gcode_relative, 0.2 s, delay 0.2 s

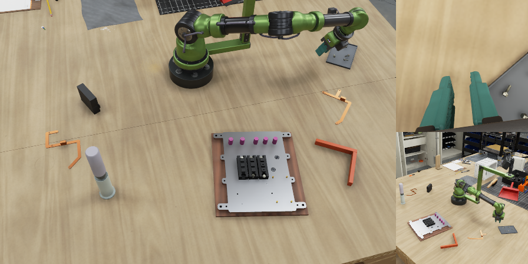R 50 512 51, -38 -13 -91, -34 94 0, 23. Camera 1047 -240 1033, -59 15 -79, 24 97 0

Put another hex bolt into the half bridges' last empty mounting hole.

G91 G1 X3.9 Y16.5 Z2.6 A-1.1 B12.0 C-12.2 S23.5
